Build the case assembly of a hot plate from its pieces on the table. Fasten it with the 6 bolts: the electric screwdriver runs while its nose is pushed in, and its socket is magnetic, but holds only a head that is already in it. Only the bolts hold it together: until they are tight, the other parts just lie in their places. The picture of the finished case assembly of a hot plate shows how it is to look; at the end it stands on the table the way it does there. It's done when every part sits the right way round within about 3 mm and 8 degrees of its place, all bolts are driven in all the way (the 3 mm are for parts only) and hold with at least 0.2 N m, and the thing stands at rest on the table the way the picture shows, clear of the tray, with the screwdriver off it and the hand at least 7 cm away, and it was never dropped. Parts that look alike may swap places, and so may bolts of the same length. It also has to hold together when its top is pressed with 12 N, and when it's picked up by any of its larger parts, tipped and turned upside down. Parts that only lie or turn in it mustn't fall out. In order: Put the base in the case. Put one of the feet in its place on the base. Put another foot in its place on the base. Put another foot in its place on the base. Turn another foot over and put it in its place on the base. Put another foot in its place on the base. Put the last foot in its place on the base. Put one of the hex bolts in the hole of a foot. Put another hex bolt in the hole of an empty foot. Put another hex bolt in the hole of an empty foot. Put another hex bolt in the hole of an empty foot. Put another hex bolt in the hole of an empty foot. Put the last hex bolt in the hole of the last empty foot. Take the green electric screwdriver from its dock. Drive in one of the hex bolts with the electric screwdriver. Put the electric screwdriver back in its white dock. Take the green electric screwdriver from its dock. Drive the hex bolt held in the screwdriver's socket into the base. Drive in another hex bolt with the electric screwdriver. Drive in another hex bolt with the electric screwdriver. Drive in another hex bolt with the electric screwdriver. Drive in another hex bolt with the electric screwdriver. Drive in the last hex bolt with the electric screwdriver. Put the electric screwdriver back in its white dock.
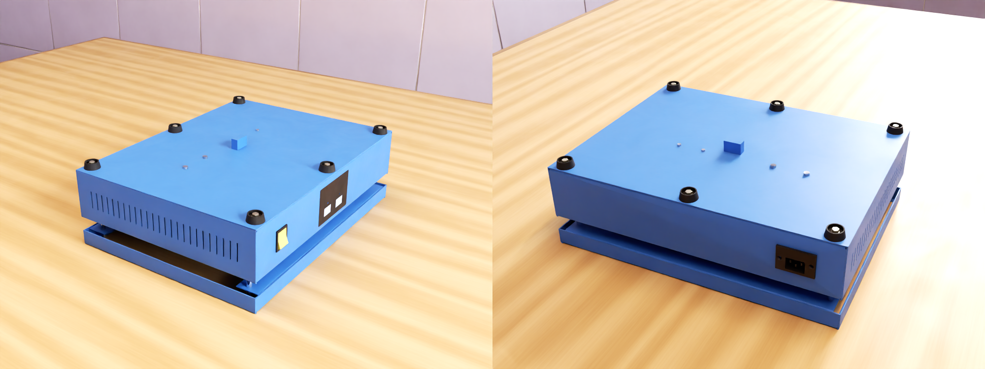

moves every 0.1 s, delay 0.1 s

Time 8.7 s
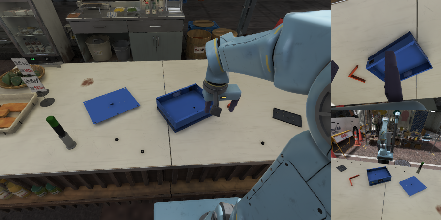C545 R541597342501600500400501494072e547516266

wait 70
B500501500
B500506500
B500515500
B500526500
B500536500
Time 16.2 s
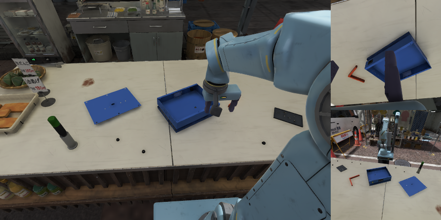C545 R541597342501600500400501494072e545516266

B500544500
B500550500
B500555499
B500560499
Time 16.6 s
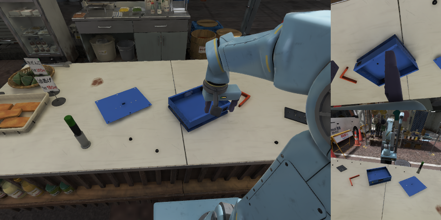C545 R541597342501600500400501494072e544516266

B500564500
B500567500
B500566500
B500565499
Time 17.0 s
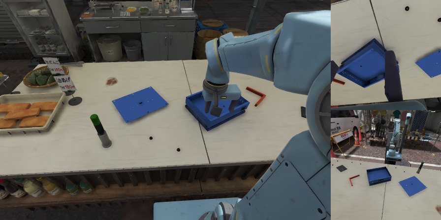C545 R541597342501600500400501494072e543516266

B500561499
B500557500
B499553500
B499546500
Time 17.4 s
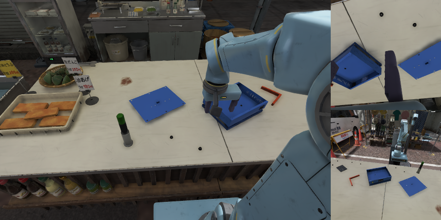C545 R541597342501600500400501494072e544516266

B500538500
B501529500
B500519500
B499510500
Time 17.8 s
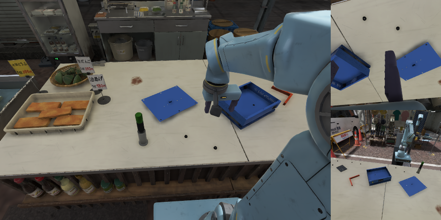C545 R541597342501600500400501494072e546516266

hold
hold
hold
hold
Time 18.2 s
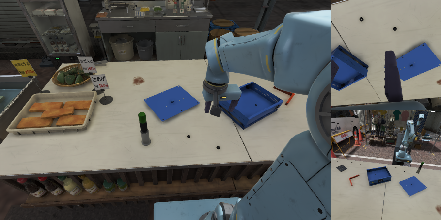C545 R541597342501600500400501494072e547516266

hold
hold
hold
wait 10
R499502503500501500478
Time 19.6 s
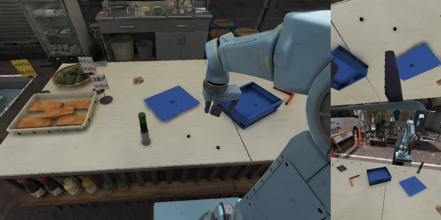C545 R541597342501600500400501494072e547516266

R497505509499503500500
R494511518499506500500
R489517530498510500500
R485521538497513500500
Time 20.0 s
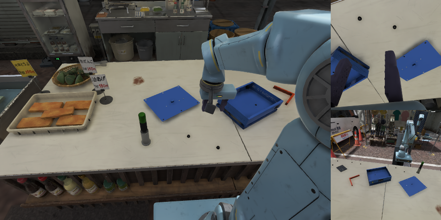C545 R538601350501600498400501504050e549517277

R485524543497513500500
R485526544498514501500
R484526546498515501500
R484525545498515501500
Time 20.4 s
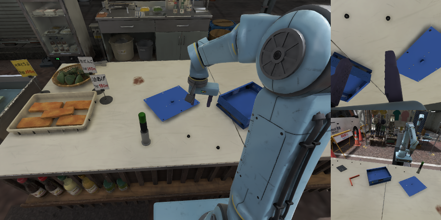C545 R531612369499600494403501524050e550524302

R484526544498514501500
R484528545498514501500
R484528544498515501500
R485526543498515501500
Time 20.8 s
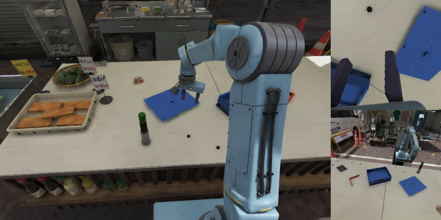C545 R524624388497599490411501545050e547537323

R485525544498514502500
R484524544498514502500
R484525544498515502500
R484525544498515502500
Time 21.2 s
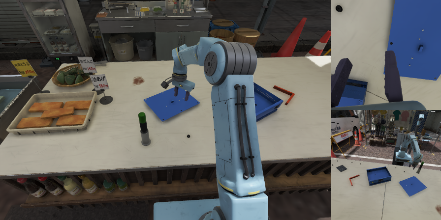C545 R518635407492599488423501563050e542554341

R484525545499514502500
R485523541499513502500
R488520535499512502500
R490518531500510502500
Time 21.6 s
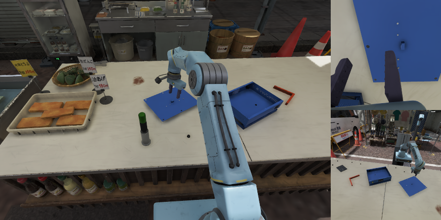C545 R511645425487598487437502578050e536576354

R492514525500508502500
R494511519500506502500
R497507511500504501500
R499503505
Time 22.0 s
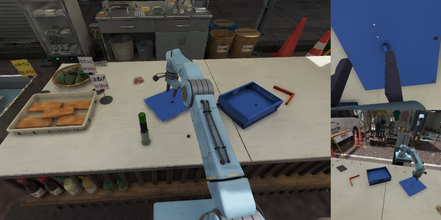C545 R509650433484598488445501583050e533592359

hold
hold
hold
hold
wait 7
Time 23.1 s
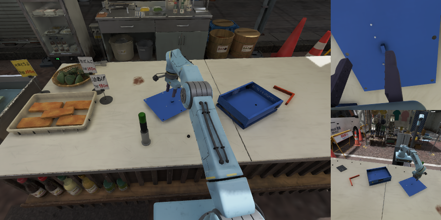C545 R508650433484598489445501583050e533593360

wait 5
R500501500500500500470
R501503500501500499500
R503507501501500498500
R506514502503500496500
R509524502504499494500
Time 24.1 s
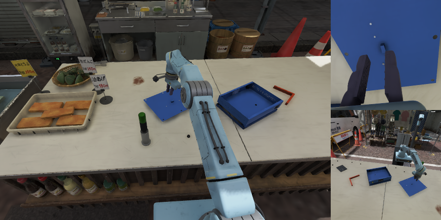C545 R509652434486599490445501583020e533592359

R511527502504499494500
R511528503504499494500
R508525503504500495500
R504519502503500496500
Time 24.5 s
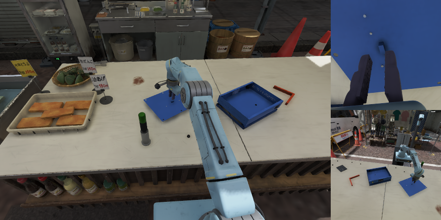C545 R514664435495600496444501583020e533593359

R502515502
R501512501
R501509500
R501505500
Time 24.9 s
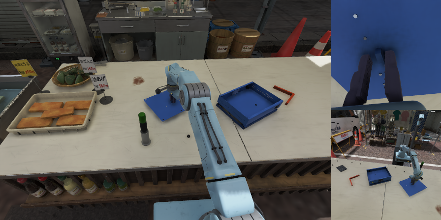C545 R515670435498600498444501583020e532596360

R500503500
hold
hold
hold
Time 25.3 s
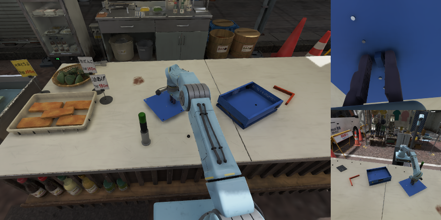C545 R515671435498600498444501583020e532596360

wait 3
R500500499500500500480
R501500498
R502500498
hold
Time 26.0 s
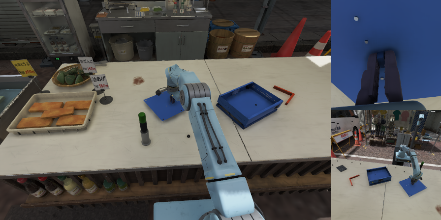C545 R515671435498600498444501583008e532595360

hold
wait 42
R500499500
R500497501
R500492501
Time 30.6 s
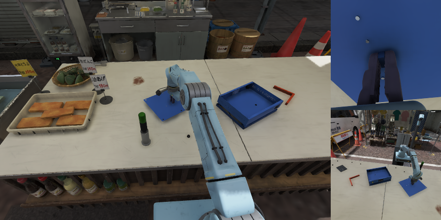C545 R515671434498600498444501583007e533595360

R501485501
R505477500
R512473498
R521472497500501499500e516477495
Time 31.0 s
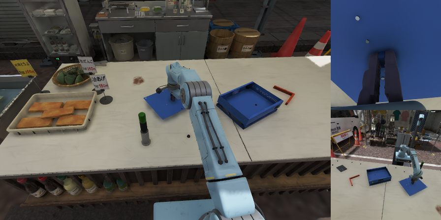C545 R517665435498600498444500583007e534590358

R532472496
R540472496500501500500
R545471496
R546471496500501500500
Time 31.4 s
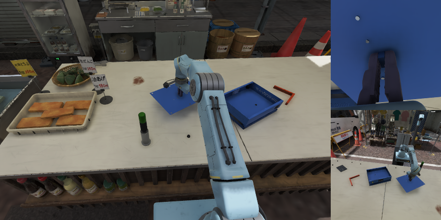C545 R531653433498600498445501583007e545579356

R544472496500501499500
R543471496
R543472495500501499500
R544476495500502499500
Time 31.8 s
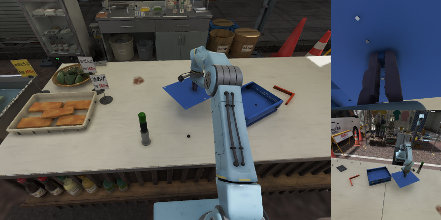C545 R551642431499600498445501584007e554571352

R546482494
R549488494501501500500
R550493494501501500500
R551496494500501499500
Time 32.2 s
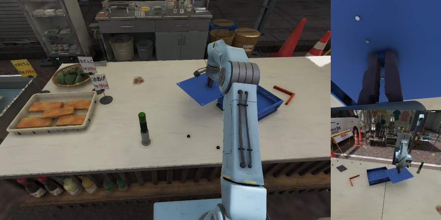C545 R571635429499600499447501585007e565568349

R551499495500502499500
R552499495
R551498495501501499500
R552497495501501499500
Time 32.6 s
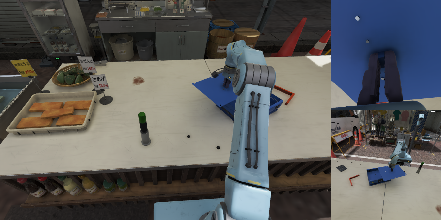C545 R594635426500600499449501586007e576572349

R552498495500502499500
R551501494
R549505494
R546509494501501499500
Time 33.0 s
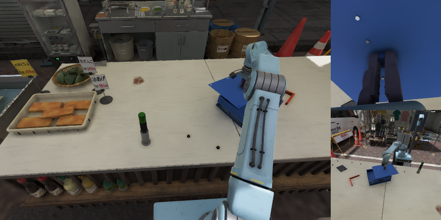C545 R616636424500600499450501587007e587581349

R538513496
R526516497
R515518498
R507516499
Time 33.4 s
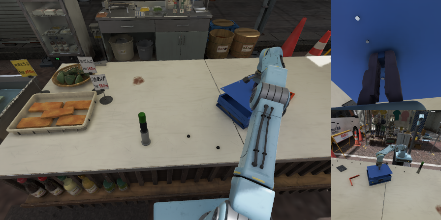C545 R630643422501600499451501587007e594592349

R501511500500501500500
R498506500
hold
hold
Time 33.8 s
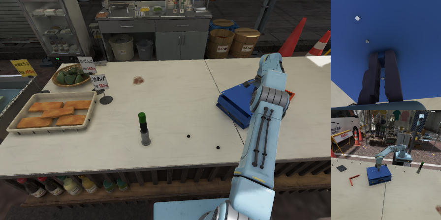C545 R631648422501600499452501588007e594593350

R500498499
R500498499
hold
hold
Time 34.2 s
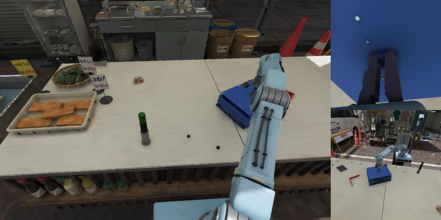C545 R631648422501600499452501588007e594593349

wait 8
R500500500
R500502501
R500504501
R500505501
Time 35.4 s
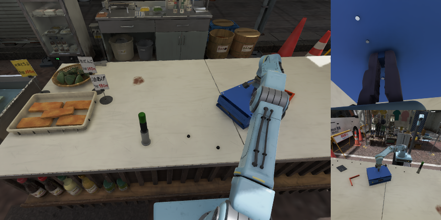C545 R631649422501600499452501588007e594594350

R500506502
R499506502
R499504501
R499501500
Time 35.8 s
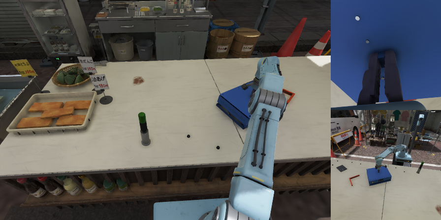C545 R631652423501600499452501588007e594597351

hold
R500498500
hold
hold
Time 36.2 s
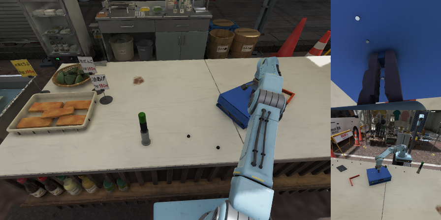C545 R631653423501600499452501588007e594597351

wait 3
R500499500
R500501500
R500502499
R500501499
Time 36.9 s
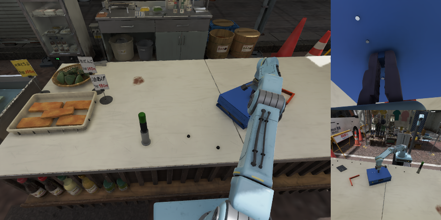C545 R631654423501600499452501588007e594598351

R500501499
R500503500
hold
hold
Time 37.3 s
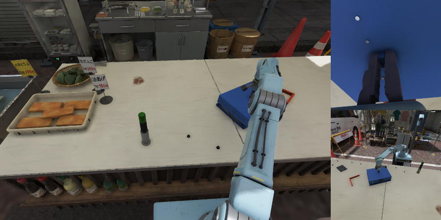C545 R631654423500600500452500587007e595598351

hold
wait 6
R499503499
R500502499
R500502499500500500500
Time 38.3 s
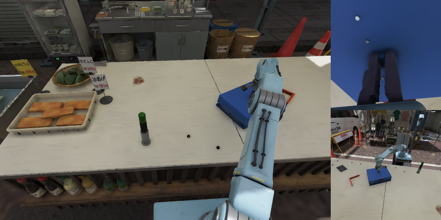C545 R631654423501600500451501587007e594597351

R501502500
hold
R501501501
R500501501
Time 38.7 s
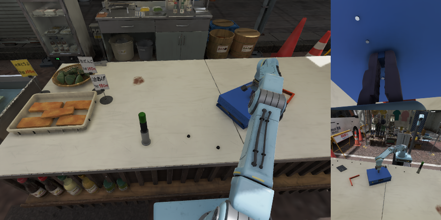C545 R631654423501600500451500587007e595597351

R499501501
R498502501
R498502500
R499501499
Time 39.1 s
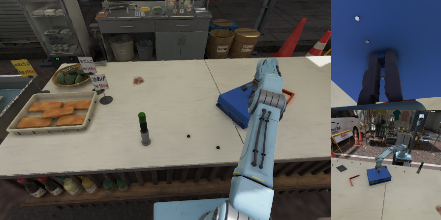C545 R631654423501600500451500587007e594597351

hold
R500502498
R501502498
R502501499
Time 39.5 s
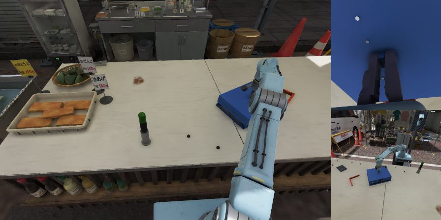C545 R631654423501600500451500587007e595596350

R502501500
R502501501
hold
R501501502
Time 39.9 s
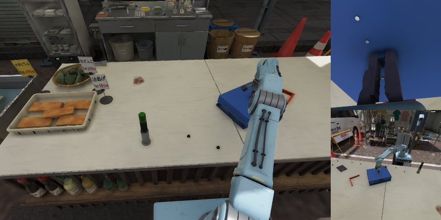C545 R631654423500600500451500587007e595598351

R500501503
hold
R499501502
R498501502
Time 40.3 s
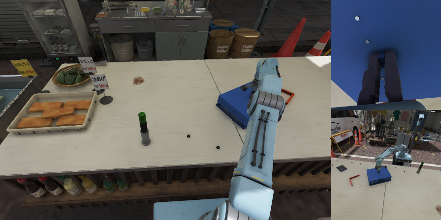C545 R631654423500600499451501587007e594598351

R498501501
R497501500
hold
R498501499
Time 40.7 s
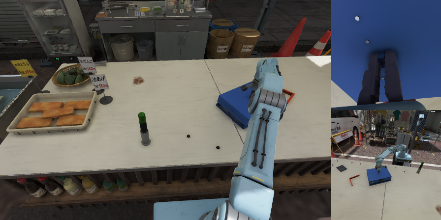C545 R631654423501600500451500587007e594596351

R498501498
R499502497
R500501497
hold
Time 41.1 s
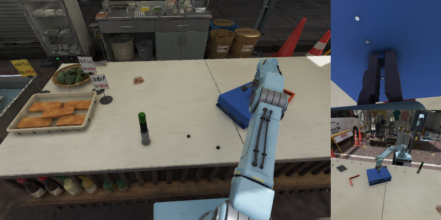C545 R631654423501600500451500587007e594595350

R500502499
R500502500
hold
hold
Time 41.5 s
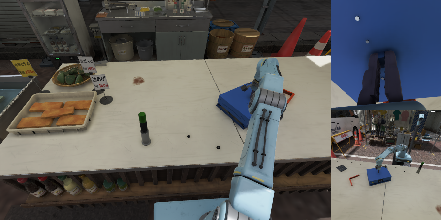C545 R631654423501600500451500587007e595597351

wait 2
Re494504504
hold
R500501500499500500526
R500502500
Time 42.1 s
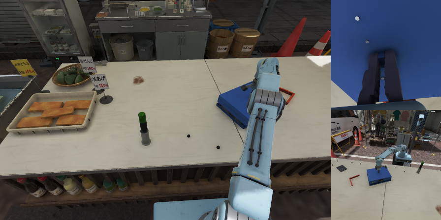C545 R631654423501600500451500587007e593597351

R500501500500500500500
hold
hold
R499500500
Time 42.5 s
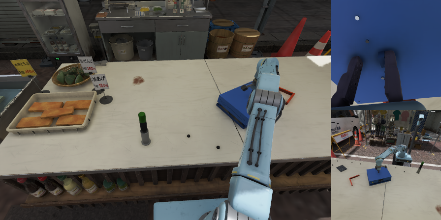C545 R631654423501600500451500587034e593597351

R499498501
R498493501
R498486501
R497480501499500502500
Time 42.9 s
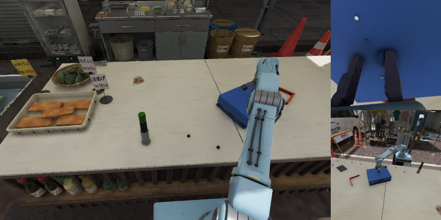C545 R630652423501600500451500587034e592596351

R495477500498500503500
R495484499498500503500
hold
hold
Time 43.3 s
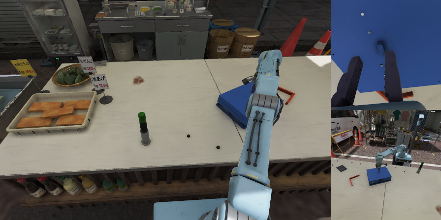C545 R629644424497600498452500587034e594603352

R500501500
hold
hold
hold
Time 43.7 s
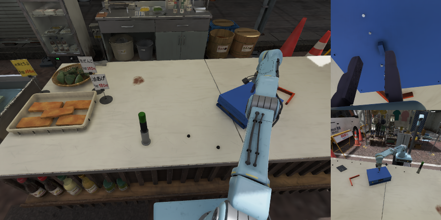C545 R628644423497600498451500587034e594604352

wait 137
B500499500
B500496500
B500490500
B500483500
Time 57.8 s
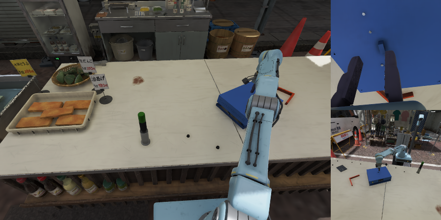C545 R629644423497600498451500587034e594603352

B500476500
B500470500
B501464500
B501459500
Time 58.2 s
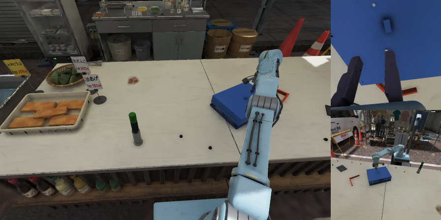C545 R629644423497600498451500587034e594603352

B500454500
B500449500
B500445500
B500441500
